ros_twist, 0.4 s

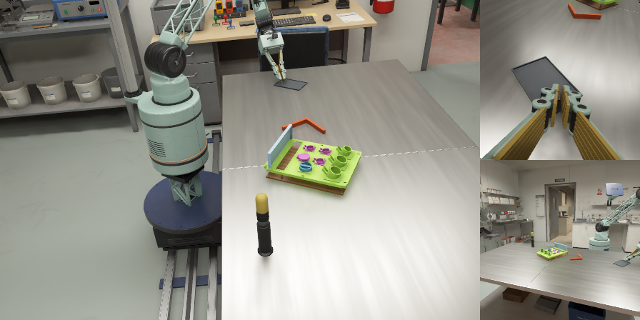R 539 -297 791, -53 -57 -63, -74 68 0, 6. Base. Camera -1257 -1310 1708, 66 49 -57, 55 -83 -9

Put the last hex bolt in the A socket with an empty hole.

twist: {linear: {x: -0.015, y: -0.017, z: 0.053}, angular: {x: 0.00, y: -0.02, z: -0.02}}
gripper: {position: 0.006}
cmd_vel: {linear: {x: 0.000, y: 0.000}, angular: {z: 0.000}}
